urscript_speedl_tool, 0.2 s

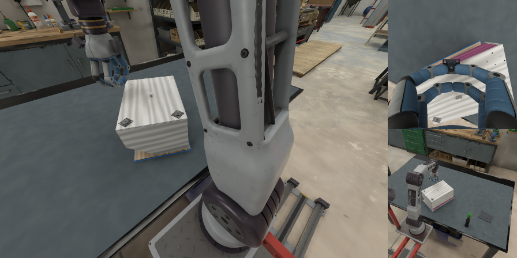R -265 225 437, -1 100 -2, 18 2 98, 11, tips 18 -15 131, 18 12 131, -18 6 130, -18 -6 130. Base. Camera 430, 0 72 70, 100 0 0

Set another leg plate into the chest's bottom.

speedl(in_tool([-0.059, 0.179, -0.024, 0.00, 0.03, 0.76]), a=5)
rq_move(255)
set_thumb([0.000, 0.000, 0.000])
set_index([0.000, 0.000, 0.000])
set_middle([0.000, 0.000, 0.000])
set_ring([0.000, 0.000, 0.000])
set_base([0.000, 0.000, 0.00])
